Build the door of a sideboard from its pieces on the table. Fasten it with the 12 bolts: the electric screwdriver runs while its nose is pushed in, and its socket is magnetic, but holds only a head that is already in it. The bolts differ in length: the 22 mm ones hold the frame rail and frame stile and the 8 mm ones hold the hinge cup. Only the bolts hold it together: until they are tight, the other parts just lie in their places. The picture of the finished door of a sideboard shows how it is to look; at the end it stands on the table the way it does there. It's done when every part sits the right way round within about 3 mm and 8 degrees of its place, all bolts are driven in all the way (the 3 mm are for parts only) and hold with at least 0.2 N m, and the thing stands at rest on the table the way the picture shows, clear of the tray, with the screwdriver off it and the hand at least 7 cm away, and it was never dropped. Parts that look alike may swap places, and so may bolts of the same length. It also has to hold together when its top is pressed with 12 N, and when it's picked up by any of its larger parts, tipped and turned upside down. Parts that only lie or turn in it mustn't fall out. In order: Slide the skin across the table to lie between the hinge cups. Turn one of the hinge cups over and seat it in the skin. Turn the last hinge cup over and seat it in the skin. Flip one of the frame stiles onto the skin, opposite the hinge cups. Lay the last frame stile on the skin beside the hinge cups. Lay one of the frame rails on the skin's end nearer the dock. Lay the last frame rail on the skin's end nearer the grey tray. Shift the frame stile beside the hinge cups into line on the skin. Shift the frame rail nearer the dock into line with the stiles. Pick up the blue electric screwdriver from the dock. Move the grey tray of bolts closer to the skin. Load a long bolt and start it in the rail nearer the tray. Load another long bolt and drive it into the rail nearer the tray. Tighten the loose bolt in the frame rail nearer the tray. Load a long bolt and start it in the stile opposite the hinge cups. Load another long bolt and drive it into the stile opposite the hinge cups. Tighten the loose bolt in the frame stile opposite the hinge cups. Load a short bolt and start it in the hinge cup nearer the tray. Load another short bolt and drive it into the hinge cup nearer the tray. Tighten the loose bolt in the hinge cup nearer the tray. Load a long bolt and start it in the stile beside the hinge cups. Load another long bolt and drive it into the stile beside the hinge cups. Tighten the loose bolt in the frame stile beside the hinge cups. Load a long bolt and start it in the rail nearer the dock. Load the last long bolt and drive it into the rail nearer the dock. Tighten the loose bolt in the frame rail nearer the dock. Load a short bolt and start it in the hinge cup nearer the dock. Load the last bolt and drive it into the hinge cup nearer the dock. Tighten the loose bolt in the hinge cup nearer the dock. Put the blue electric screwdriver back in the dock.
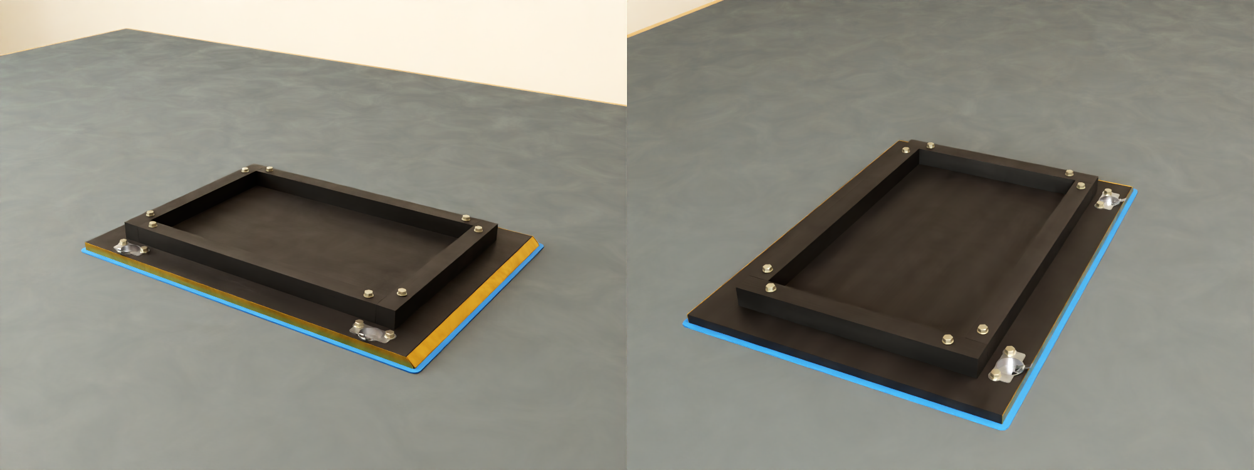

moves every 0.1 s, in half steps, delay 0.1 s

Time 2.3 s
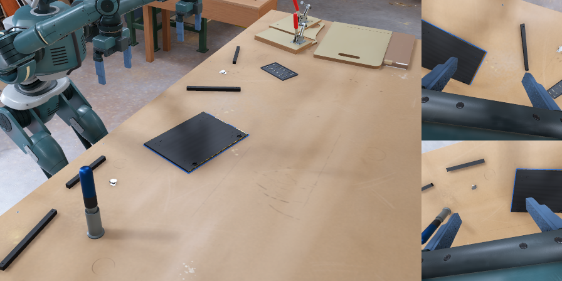C535 R433665564500600500548500588110e366644560 L484673659501600500547500588110e455651720

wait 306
B501500500
B509500500
B524499500
B540498500
B550498500
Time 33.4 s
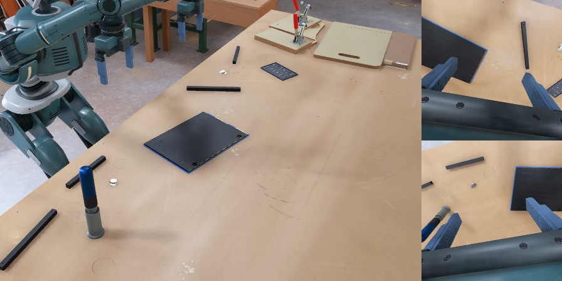C535 R438665561500600500548500588110e374644555 L489672656501600500547500588110e463651716

B551498500
B544498500
B531498500
B514499500
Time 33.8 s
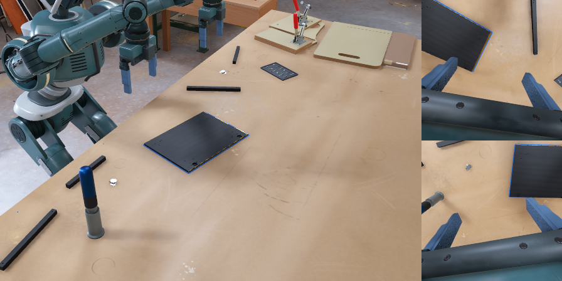C535 R457666550500600500548500588110e390644545 L507673645500600500547500588110e479651706

hold
hold
hold
hold
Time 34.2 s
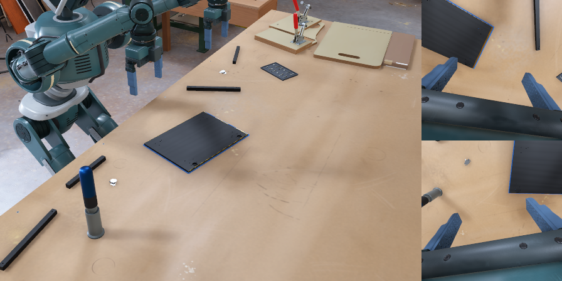C535 R458665550500600500548500588110e390644545 L508673645501600500547500588110e480651706

hold
hold
hold
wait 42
R498502500500502500460 L500502498
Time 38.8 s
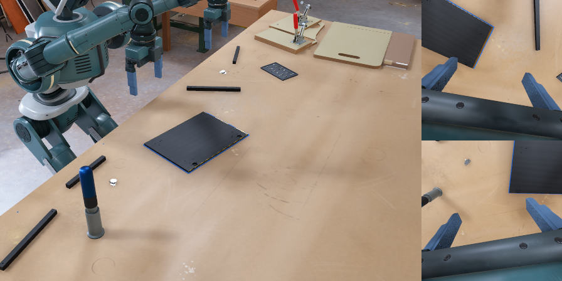C535 R458665550500600500548500588110e391644545 L508673645501600500547500588110e480651706

R492512497500508500460e485496493 L501510490500502498500
R483526494500518500460e468494485 L504522478498502496500e499498494
R471542489500530500460e451496475 L506538461496504496500e497492490
R460560484500540500464 L509550449495506494500e498494482
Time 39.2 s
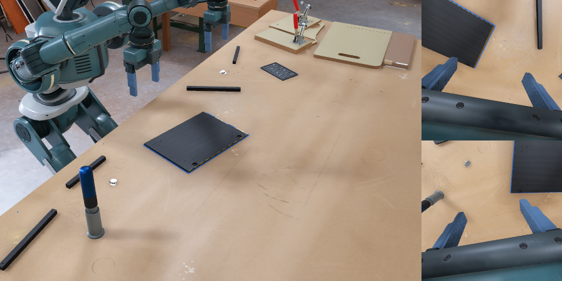C535 R455669549500600500556500583082e384643542 L509676641502600499548500588110e480650704

R454578481502546500500 L510564437495506492500
R454588479502550500500e440534460 L511572429493508491500
R456592480500548500500 L512574424493508491500
R458592484500546500500 L512572424493508491500
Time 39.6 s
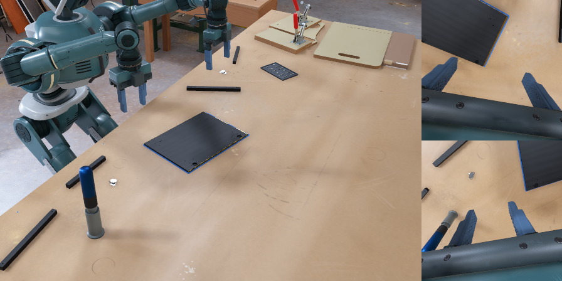C535 R445686545500600500581500559050e372650534 L511690627507600495553500585110e481655697

R460596486500544500500 L512574424493508489500
R462598486500540500500 L512574424493508489500
R465598488500536500500 L513572426491508491500
R467596487502536500500 L513572426491508491500
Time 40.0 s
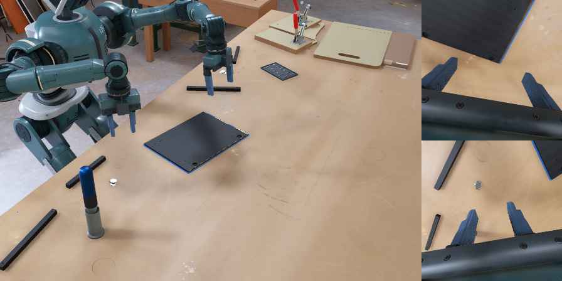C535 R437707542500600500595500531050e362659529 L513706611514598490558500581110e481662686

R469598489502534500500 L513574426493508491500
R471596489500532500500 L512574424493508489500
R475586489500528500500 L512572424493508489500
R479570490500522500500 L513570426493508491500
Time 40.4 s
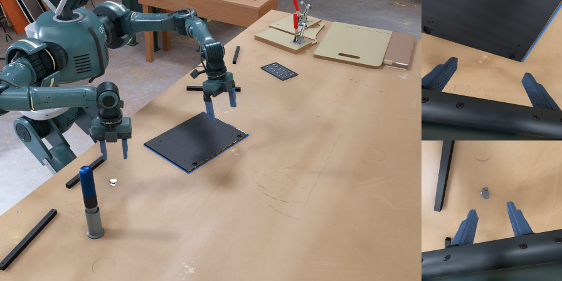C535 R430728539500600500600500506050e356668526 L516722595520597484563500578110e479671673

R485550493500516500500 L511570431493508491500
R489530495500510500500 L510568441493506491500
R496512498 L510562457495504492500
L507554471
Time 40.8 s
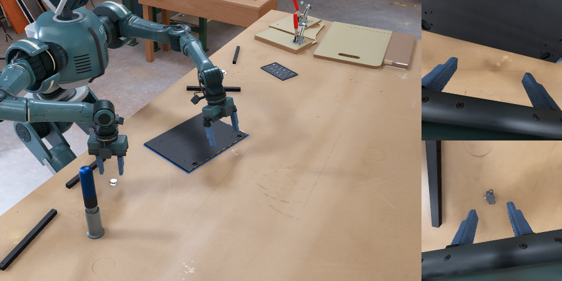C535 R427738538500600500600500496050e354671526 L518737581524595478567500574110e473681660

R500500500 L505544485498502498500
L502534496
L502524502
L502518500
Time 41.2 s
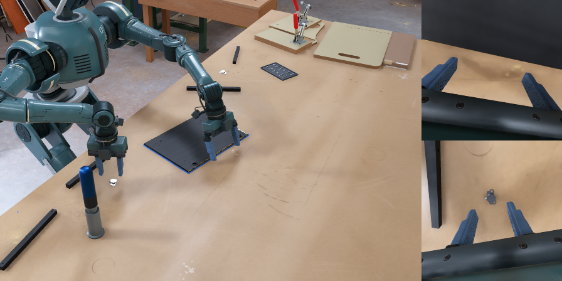C535 R427738538500600500600500496050e354671526 L518746578525594477568500573110e470685657

L500514500
L500510500
L500508500
L500510500
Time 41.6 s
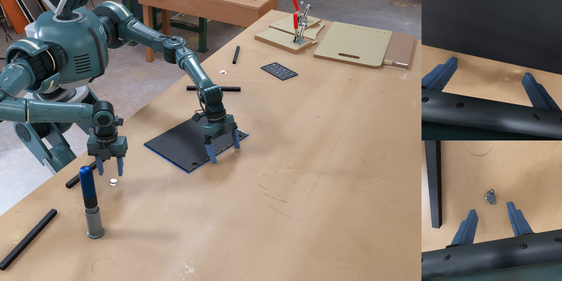C535 R427738538500600500600500496050e354671526 L519747578525594477568500573110e470686657

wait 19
L496508502
L494508505
L489506509
L482506516
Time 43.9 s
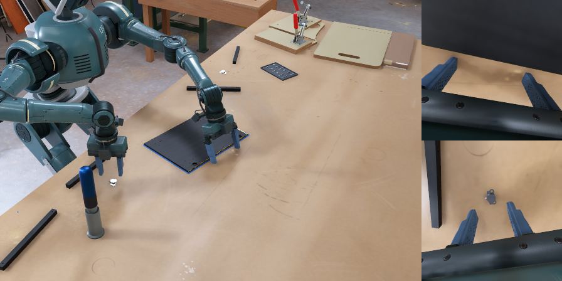C535 R427738538500600500600500496050e354671526 L518747579526594476568500574110e472686659

L480508518
L480510518
L478510518
L472512523
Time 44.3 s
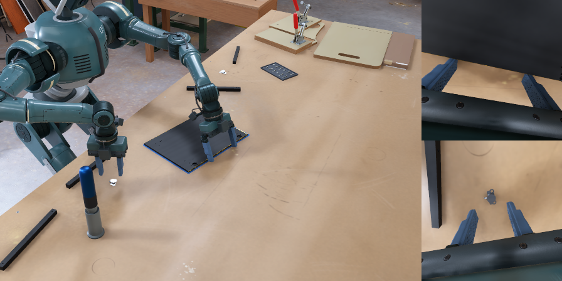C535 R427738538500600500600500496050e354671526 L516747581527593475568500574110e475684664

L459514534
L452514543507500505500
L453514549
L453516553
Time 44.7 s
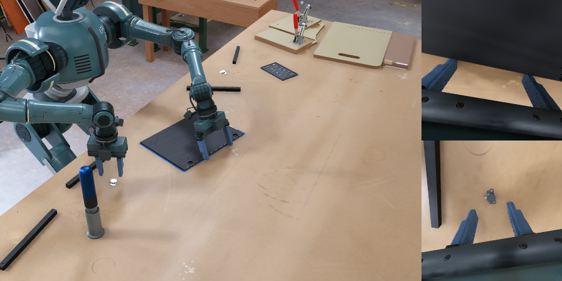C535 R427738538500600500600500496050e354671526 L510747584528592474568500574110e479682671

L454516559
L454516561
L454516561
L454516561
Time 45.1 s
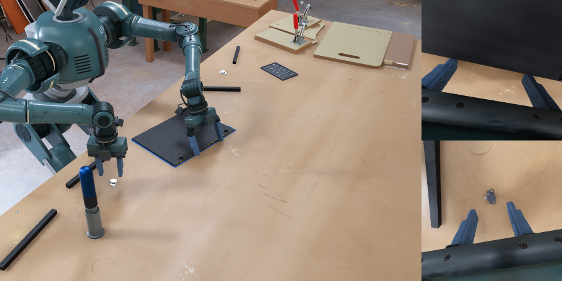C535 R427738538500600500600500496050e354671526 L502747590528592473568501574110e482680679

L454516561
L454516561
L452518563
L454518563
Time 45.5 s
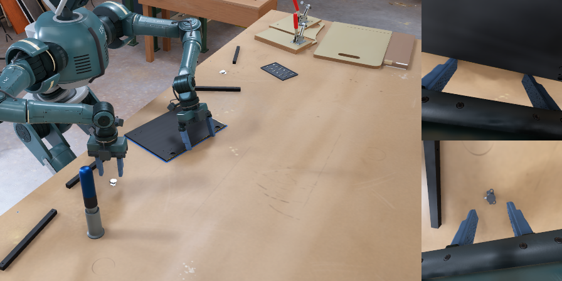C535 R427738538500600500600500496050e354671526 L495747597528592473567501574110e484678686

L458518559
L465516550
L476514539
L487510529
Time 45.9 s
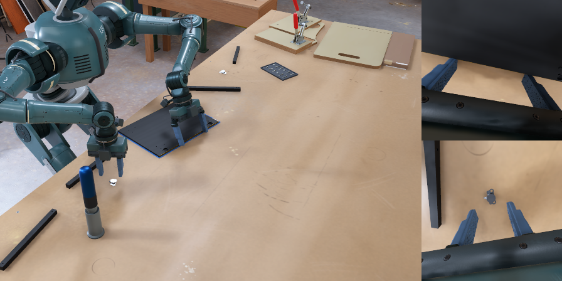C535 R427738538500600500600500496050e354671526 L490747603528592473567501574110e485677690

L498506518
L507502507
L512494501
L513488493
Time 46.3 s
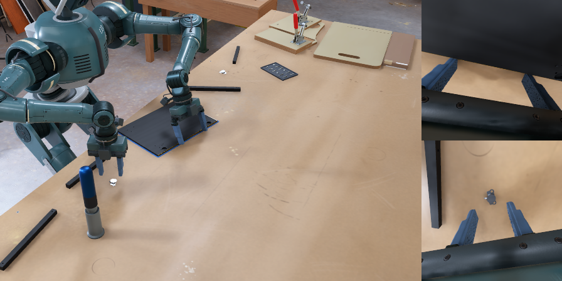C535 R427738538500600500600500496050e354671526 L490747604526594476567500574110e484677689

L511486489
L507492493
L504496498500500500500
L502498498
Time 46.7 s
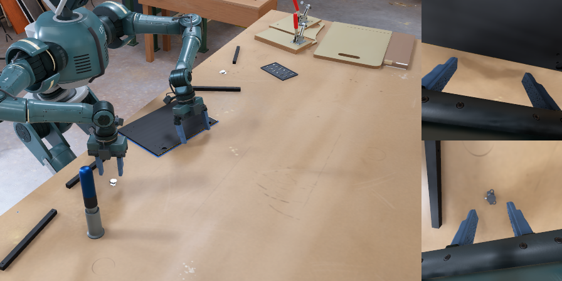C535 R427738538500600500600500496050e354671526 L492745602526594477568500574110e484676688

hold
L500500500
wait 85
R500502502500502502477e508492501 L500498500
R502506504501502508500 L500490500
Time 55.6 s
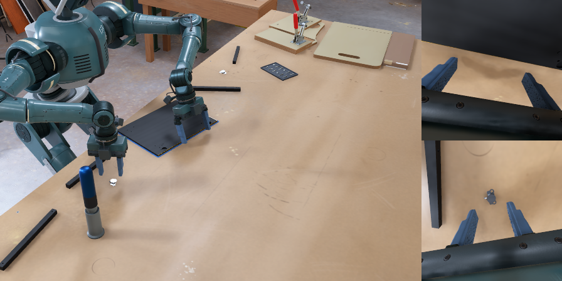C535 R427738538500600500600500496050e355670526 L492744602526594477568500574110e484676688

R505510506502500516500 L500482500
R505520506500500522500 L500474500
R503528506500502522500 L500468500
R503530506500502520500 L500468500
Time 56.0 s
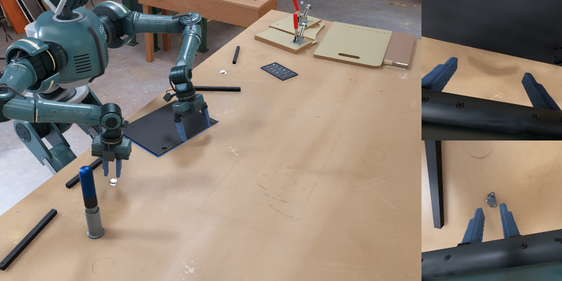C535 R428741539487599501599513495027e364669527 L492740602526594477568500574110e484674688

R500528504501500514500 L500476500
R498522502501500508500 L502488500
R496516500
R498510500 L500500500
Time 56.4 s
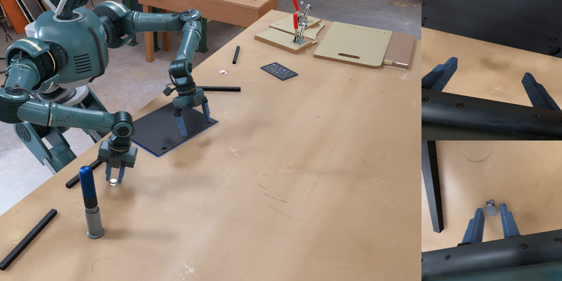C535 R428746540478598502597522494027e369671527 L493736602526594477568500574110e484672689

R498506500
hold
R498506500
R498506500500500500473
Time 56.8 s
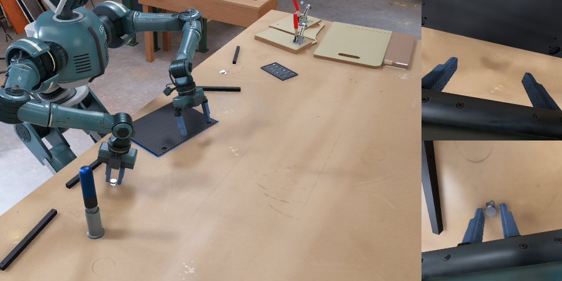C535 R428747540479598501598521494027e369671527 L493736602526594477568500574110e484672689

hold
hold
hold
hold
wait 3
